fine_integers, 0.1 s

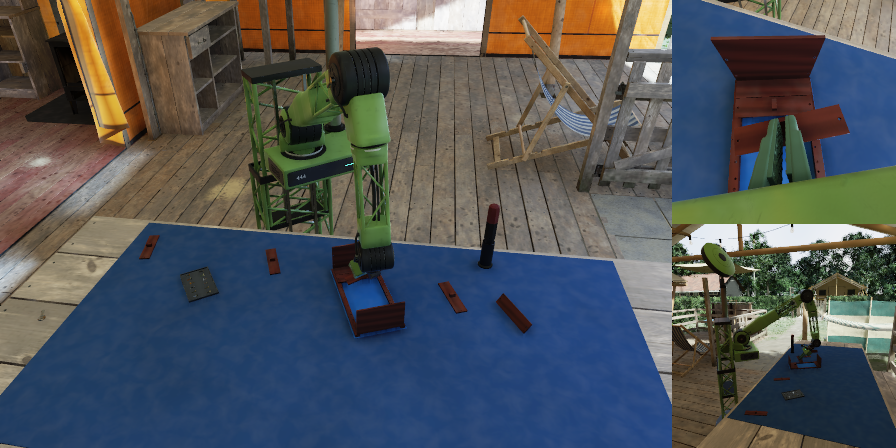R 611 -45 73, -63 23 -74, 11 97 21, 7. Base. Camera 1716 -671 1097, -75 36 -56, 45 89 -3
61108,-4479,7350,-444,-24218,-3074,673,0,0,0

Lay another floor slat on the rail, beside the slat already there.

60055,-5093,5122,-2020,-23671,-1899,20,0,1,0
